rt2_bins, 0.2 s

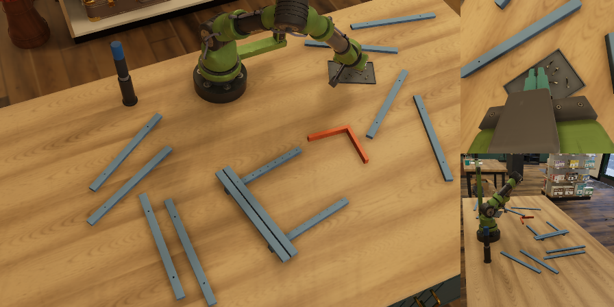R 105 421 21, -40 49 -78, 77 64 0, 6. Camera 1026 -385 1171, -53 22 -82, 38 92 -1

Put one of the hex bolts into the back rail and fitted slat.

0 128 128 134 128 128 128 255
